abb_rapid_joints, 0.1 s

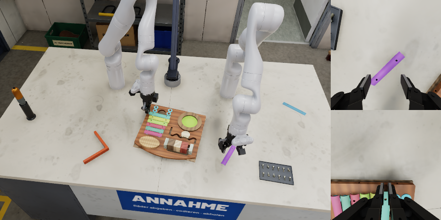R joints 72 32 33 131 -34 26 -112, 280 -108 50, 2 -4 -100, -98 17 -3, 8. L joints -1 36 -4 109 4 34 -20, 487 319 57, 0 0 -100, 27 -96 0, 64. Camera 1191 88 1103, -65 -7 -75, -11 99 0
T_ROB_R: MoveAbsJ [71.7,32.0,32.6,131.1,-34.1,25.8,-111.7], vmax, fine, tool0;
T_ROB_R: g_MoveTo 8.5;
T_ROB_L: MoveAbsJ [-1.2,36.5,-3.6,109.3,3.6,34.2,-20.3], vmax, fine, tool0;
T_ROB_L: g_MoveTo 64.2;

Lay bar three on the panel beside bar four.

T_ROB_R: MoveAbsJ [71.9,32.1,32.5,130.7,-34.2,25.9,-111.8], vmax, fine, tool0;
T_ROB_R: g_MoveTo 9.2;
